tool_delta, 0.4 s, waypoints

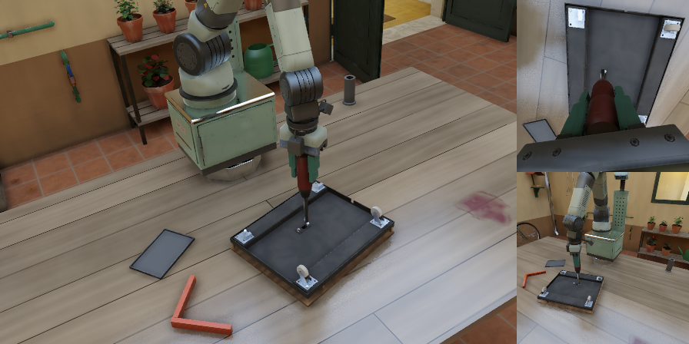R 48 685 934, 0 100 0, 86 0 -51, 35. Camera 869, -5 58 81, 100 9 0

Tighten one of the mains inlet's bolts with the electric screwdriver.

R500501497500500500465
